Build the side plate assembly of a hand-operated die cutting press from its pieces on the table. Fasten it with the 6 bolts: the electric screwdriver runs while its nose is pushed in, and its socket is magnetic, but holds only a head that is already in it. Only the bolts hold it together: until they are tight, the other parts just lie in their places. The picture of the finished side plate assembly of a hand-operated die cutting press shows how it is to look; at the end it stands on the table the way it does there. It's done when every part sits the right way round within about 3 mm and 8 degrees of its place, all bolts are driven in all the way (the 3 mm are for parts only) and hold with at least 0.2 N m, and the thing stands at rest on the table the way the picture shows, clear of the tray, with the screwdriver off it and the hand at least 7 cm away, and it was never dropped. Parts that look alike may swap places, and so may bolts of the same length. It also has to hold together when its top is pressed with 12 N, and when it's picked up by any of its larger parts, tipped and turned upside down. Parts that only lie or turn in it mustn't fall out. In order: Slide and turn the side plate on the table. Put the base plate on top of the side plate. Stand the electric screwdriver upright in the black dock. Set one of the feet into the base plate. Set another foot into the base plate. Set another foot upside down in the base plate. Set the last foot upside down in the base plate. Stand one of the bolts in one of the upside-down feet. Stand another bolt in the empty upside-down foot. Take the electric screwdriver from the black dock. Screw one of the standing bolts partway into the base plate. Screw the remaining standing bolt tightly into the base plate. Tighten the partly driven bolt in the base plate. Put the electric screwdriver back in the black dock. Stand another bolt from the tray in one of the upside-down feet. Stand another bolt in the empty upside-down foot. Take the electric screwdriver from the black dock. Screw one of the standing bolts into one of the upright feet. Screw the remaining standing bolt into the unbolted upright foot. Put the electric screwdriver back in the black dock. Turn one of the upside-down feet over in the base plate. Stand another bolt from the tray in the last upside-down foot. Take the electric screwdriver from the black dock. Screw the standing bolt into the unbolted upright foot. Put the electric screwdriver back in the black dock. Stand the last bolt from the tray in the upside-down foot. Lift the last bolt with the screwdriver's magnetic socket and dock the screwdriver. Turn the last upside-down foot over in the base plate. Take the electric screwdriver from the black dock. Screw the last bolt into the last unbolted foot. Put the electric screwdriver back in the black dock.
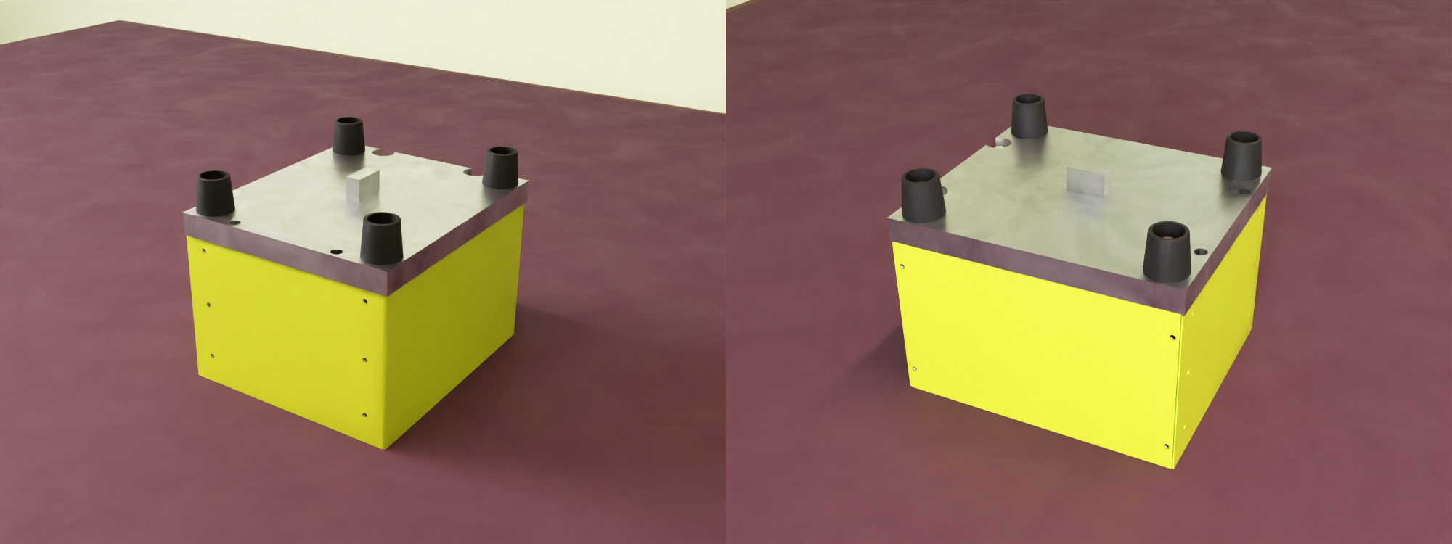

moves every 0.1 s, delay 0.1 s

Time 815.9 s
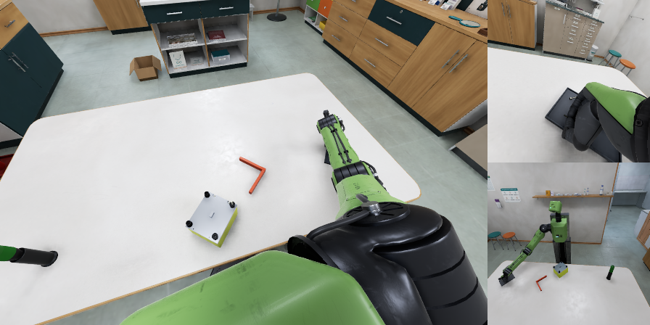C556 R608672386498597525597507479000t518539604i519555606m506543572r490540564e574609306 E478556

Ri500497499m500500497r500500497
Rt500503500i500497499m500500497
Rt500503499m500500497r500500497
Rm500500497
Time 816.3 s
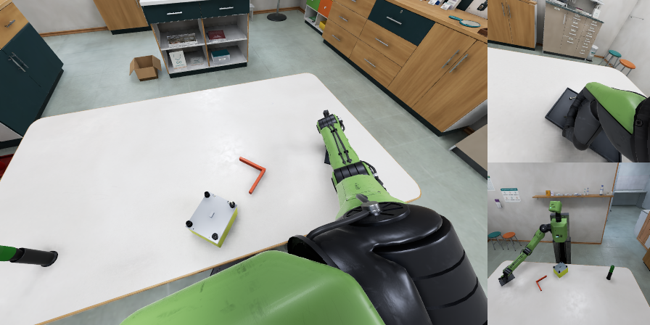C556 R608672386498597525597507479000t518540605i519554606m506543568r490540561e574609306 E478556

Rt500501499i500498499m500500499r500500499
R500500500t500500499i500499500m500500502r500500501
R501501501t500499500i500500499m500500502r500500502
Rt501500500i500500499
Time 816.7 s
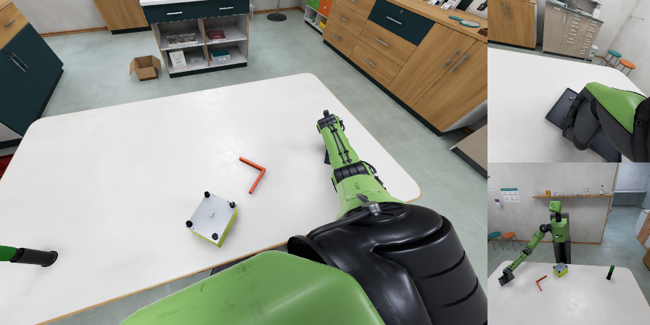C556 R608672386498597525597507479000t518540604i519554606m507543567r490540560e574609306 E478556

Rt500501500i500501500
Ri500500501
hold
hold
